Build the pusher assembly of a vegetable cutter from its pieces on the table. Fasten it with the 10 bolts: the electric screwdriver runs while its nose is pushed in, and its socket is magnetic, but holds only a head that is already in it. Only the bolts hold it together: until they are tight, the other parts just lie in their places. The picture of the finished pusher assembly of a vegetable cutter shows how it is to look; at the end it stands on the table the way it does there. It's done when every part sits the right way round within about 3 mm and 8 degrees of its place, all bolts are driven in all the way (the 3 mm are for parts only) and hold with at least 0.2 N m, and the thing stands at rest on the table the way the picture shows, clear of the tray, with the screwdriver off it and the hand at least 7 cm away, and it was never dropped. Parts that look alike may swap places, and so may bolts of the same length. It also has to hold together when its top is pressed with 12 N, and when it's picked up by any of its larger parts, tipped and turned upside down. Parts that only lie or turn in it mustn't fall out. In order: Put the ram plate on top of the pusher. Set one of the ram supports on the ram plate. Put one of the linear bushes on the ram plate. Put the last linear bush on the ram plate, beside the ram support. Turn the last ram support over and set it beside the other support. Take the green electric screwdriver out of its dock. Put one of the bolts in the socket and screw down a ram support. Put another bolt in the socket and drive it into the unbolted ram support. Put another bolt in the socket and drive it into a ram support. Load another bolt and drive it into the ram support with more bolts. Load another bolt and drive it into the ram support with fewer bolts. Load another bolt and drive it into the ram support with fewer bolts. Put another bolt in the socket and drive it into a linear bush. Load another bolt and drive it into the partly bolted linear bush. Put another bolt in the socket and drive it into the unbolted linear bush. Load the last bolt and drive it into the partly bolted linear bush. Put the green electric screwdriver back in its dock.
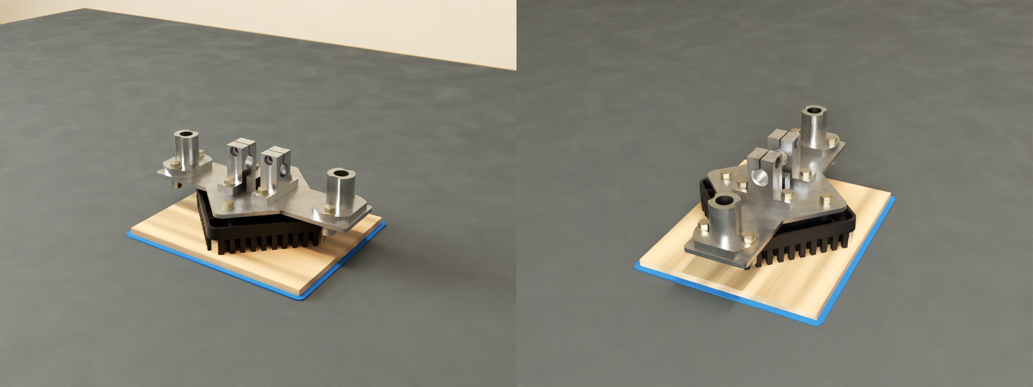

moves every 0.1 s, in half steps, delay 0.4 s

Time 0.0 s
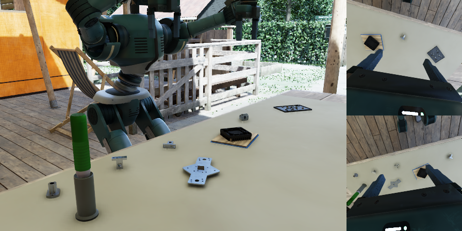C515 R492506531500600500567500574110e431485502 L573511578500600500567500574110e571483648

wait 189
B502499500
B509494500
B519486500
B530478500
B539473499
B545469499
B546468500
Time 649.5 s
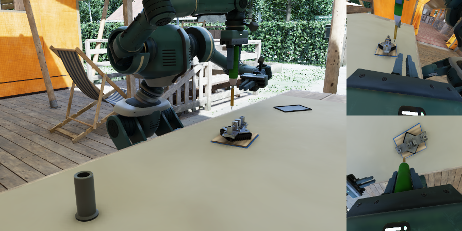C515 R552534532500600500433500426031e488485494 L572559576438519424423500564011e580550689

R490508429
R492516446
R495524464
R499526480
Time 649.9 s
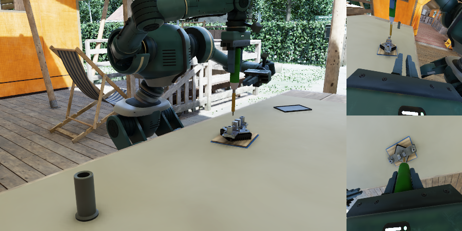C515 R550535514500600500433500426031e480489488 L575556580437518425423500564011e580547691

R498522492
R499512498e495500498
R500504500502500499500 L500500500
R501498502
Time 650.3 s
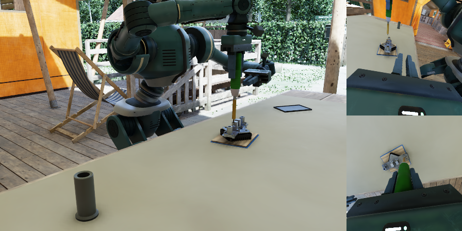C515 R548538502500600500433500426031e476492485 L575555580437518425423500564011e580547691

hold
hold
hold
hold
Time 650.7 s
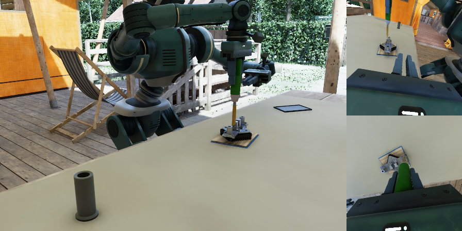C515 R548542501500600500433500426031e475493484 L575555580437518425423500564011e580547691

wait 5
R500500500
R499504498
R499506498
R501508497
R502508499
R500510500
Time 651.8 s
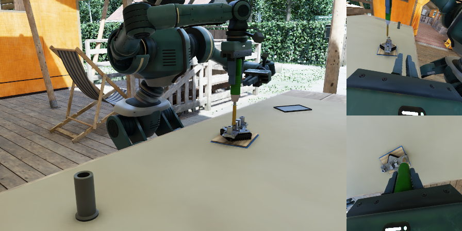C515 R548542501501600500433501426031e475494484 L575555580437518425423500564011e580547691

R498508501
R500508500
R502506499
R504504500
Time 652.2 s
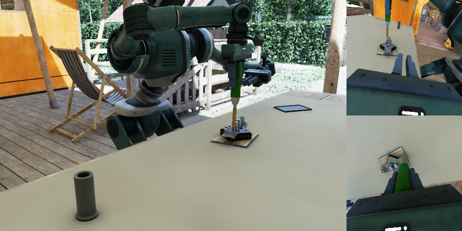C515 R549544500501600500433501426031e475494484 L575555580437518425423500564011e580547691

hold
R504498503
R501498506499500498500
R498498505
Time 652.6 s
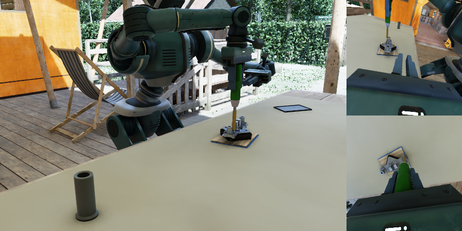C515 R549546500500600500433501426031e475495484 L575555580437518425423500564011e580547691

R495498503
R495498498
R495498496
R499498494
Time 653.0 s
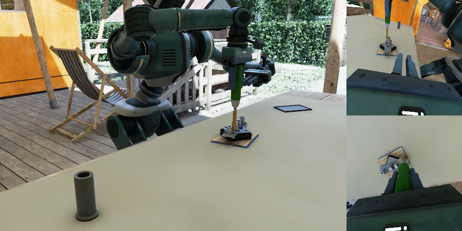C515 R549546501500600500433500426031e476495484 L575555580437518425423500564011e580547691

R502498495
R503500496
R504500500
R504500503
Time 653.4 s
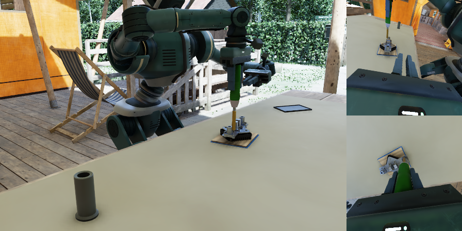C515 R548546500501600500433501426031e474496483 L575555580437518425423500564011e580547691

R502500504
R499500503
R498500501
R497502499
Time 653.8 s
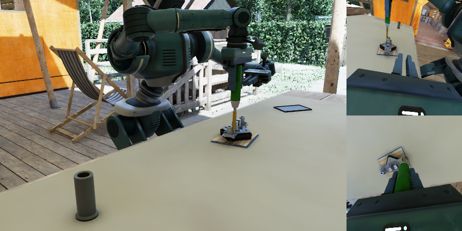C515 R549546500500600501433501426031e475496484 L575555580437518425423500564011e580547691

hold
hold
hold
hold
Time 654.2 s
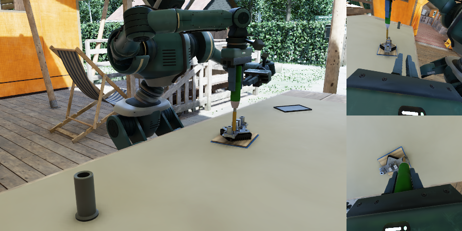C515 R549547500501600500433501426031e475496484 L575555580437518425423500564011e580547691

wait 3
R500500500
R500504500
R500510500
R500512500
R500514500
hold
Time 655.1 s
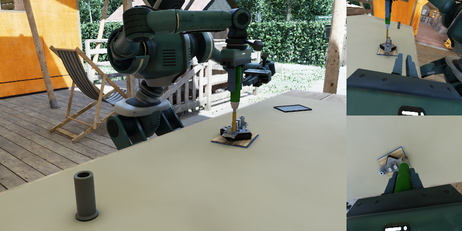C515 R548548500501600500433501426031e475496483 L575555580437518425423500564011e580547691

hold
hold
hold
hold
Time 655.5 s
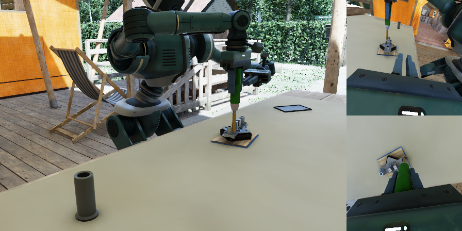C515 R548549500501600500433501426031e475497483 L575555580437518425423500564011e580547691

hold
Re502518495
hold
R501510497
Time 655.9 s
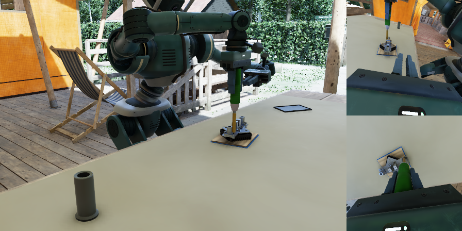C515 R548549500501600500433501426031e475497483 L575555580437518425423500564011e580547691

R501512497
hold
R500510500
R500510500
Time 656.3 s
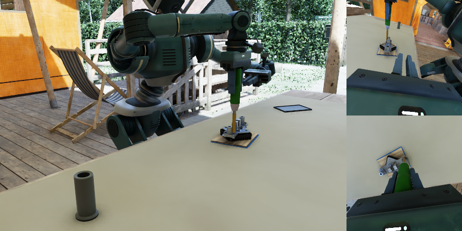C515 R548549500501600500433501425031e475499483 L575555580437518425423500564011e580547691

hold
R499512498
hold
hold
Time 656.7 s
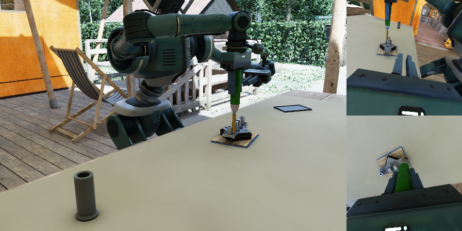C515 R548550500501600500433501426031e475499482 L575555580437518425423500564011e580547691

hold
R502512499
hold
hold
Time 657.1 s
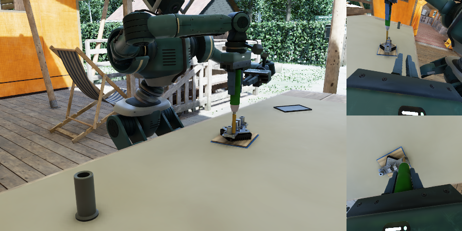C515 R548550500501600500433501425031e475499482 L575555580437518425423500564011e580547691

R499512498
hold
hold
hold
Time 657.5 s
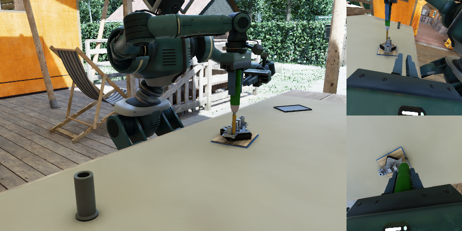C515 R548550500501600500433500426031e475499482 L575555580437518425423500564011e580547691

R500512500
hold
hold
R501512497
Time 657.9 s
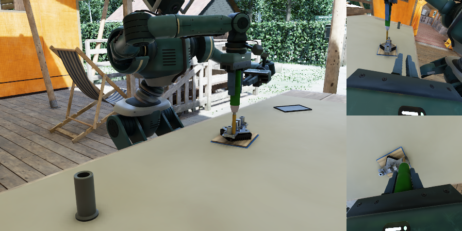C515 R548550500501600500433501425031e475500482 L575555580437518425423500564011e580547691

hold
hold
R499512498
hold
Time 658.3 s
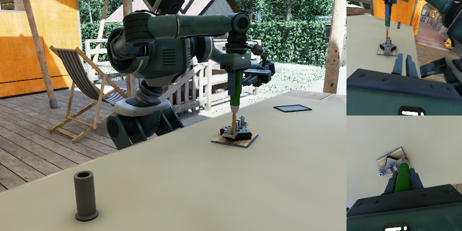C515 R548551500501600500433500425031e475500482 L575555580437518425423500564011e580547690

hold
hold
hold
hold
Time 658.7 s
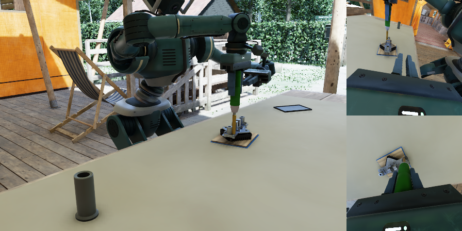C515 R548551500501600500433501425031e475500482 L575555581437518425423500564011e580547690

hold
hold
R499514498
hold
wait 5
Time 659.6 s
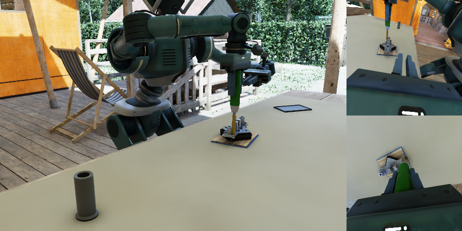C515 R548551500501600500433501426031e475500482 L575555581437518425423500564011e580547690

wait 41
R501512497
R501504497 L502492499
R500488500e499480498 L502476499e500474500
R500470500e499460498 L500460500e500454500
R500452500e499446498 L498450501e497442499
R500440500e499440498 L498444501e497442499
R500438500e501438497 L500442500e496440497
R500442500e501442497 L500446500e496442497
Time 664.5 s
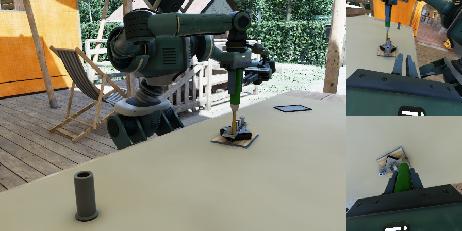C515 R549549500501600500433501425031e475498482 L576552580437518425423500564011e580545691

R500454500e502452495 L500454500e494452496
R500468500e502466495 L500468500e494466496
R500484500
hold
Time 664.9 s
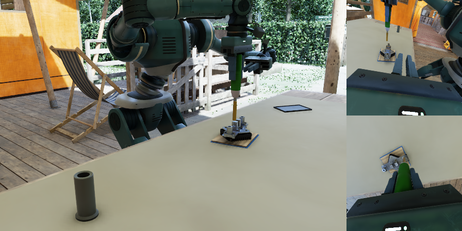C515 R548537500501600500433501426031e475486483 L575540580437518425423500564011e580533691

hold
hold
L500498500
hold
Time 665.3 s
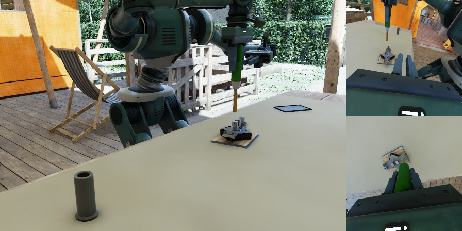C515 R548531500501600500433501426031e475479482 L575534580437518425423500564011e580526691

hold
hold
hold
hold
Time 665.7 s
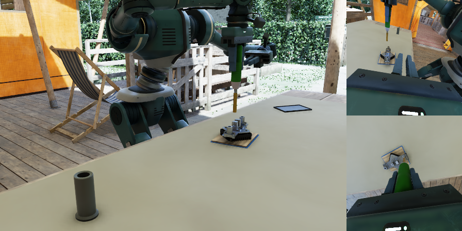C515 R548531500501600500433501426031e475479482 L575534580437518425423500564011e580526691

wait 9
B498496500
B496491500
B493484500
B490478500
B487473501
B485470501
B484467501
